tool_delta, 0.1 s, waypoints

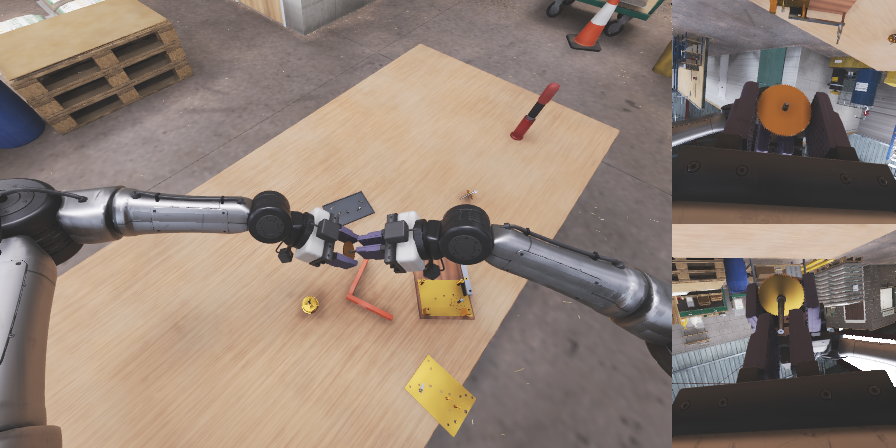R 59 459 214, -83 55 12, -15 0 -99, 13. L 26 488 220, 82 57 -12, 15 0 99, 44. Base. Head 8 60. Camera 730, 0 87 50, 100 0 0

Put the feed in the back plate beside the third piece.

R501500500499502500487 L500500500500500500493 B500500500 E497500
